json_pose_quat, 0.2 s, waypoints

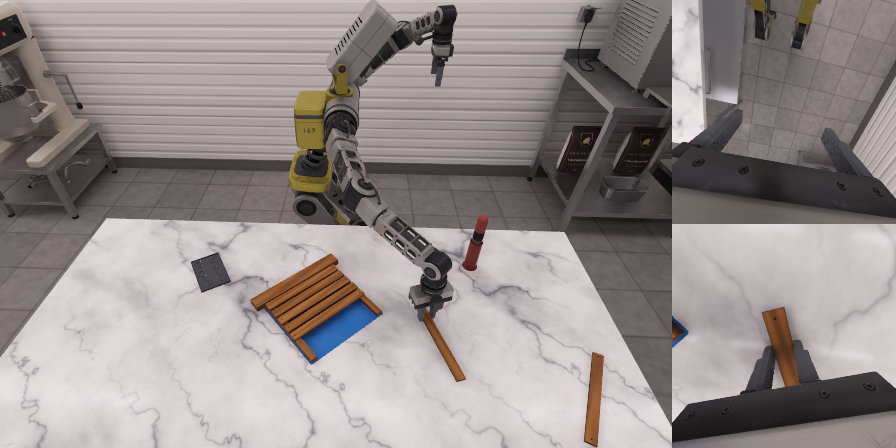R 327 -699 15, 0 0 -100, 94 33 1, 27. L 395 83 418, 0 0 -100, 0 100 0, 110. Base. Camera 118 -1430 987, -5 76 -65, 100 6 -1
{"right": {"position": [0.327, -0.699, 0.015], "rotation": [0.001, 0.578, 0.816, 0.003], "gripper": 0.027}, "left": {"position": [0.395, 0.083, 0.418], "rotation": [0.002, -0.002, -1.000, 0.000], "gripper": 0.110}, "base": [0.000, 0.000, 0.000]}

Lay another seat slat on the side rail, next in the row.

{"right": {"rotation": [0.001, 0.577, 0.817, 0.002], "gripper": 0.023}}
